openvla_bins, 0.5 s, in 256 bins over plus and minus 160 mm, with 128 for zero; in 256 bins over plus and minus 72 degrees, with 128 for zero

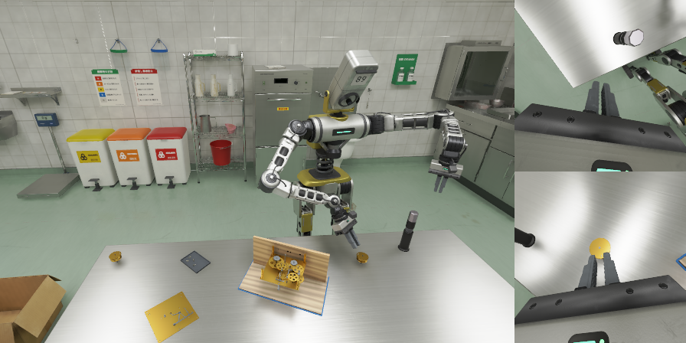R 425 315 1176, 47 88 -8, -72 33 -61, 14. L 786 76 1179, 0 89 45, -82 -26 52, 7. Base. Camera 1650, 0 -90 -44

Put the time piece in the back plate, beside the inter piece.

140 137 120 155 115 153 31 128 128 128 128 128 128 19 128 128 128
